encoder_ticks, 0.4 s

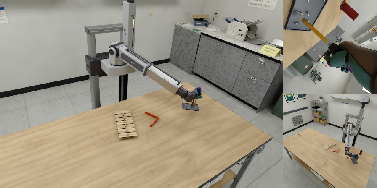R joints -23 75 295 79 -81 160, 704 516 913, 34 93 -11, -93 31 -22, 0, tips 36 65 101, 19 32 73, 5 29 74, -8 26 68, -20 28 68. Torso joints 675. Base. Camera 1591 -749 1815, -69 47 -55, 53 85 6
1782,2902,295,2949,1128,3872,0,36,65,101,19,32,73,5,29,74,-8,26,68,-20,28,68,675,0,0,2048

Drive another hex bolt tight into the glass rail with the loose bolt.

1745,2931,279,2780,1160,3890,0,34,67,100,19,31,69,5,29,74,-9,26,63,-18,28,54,675,0,0,2048
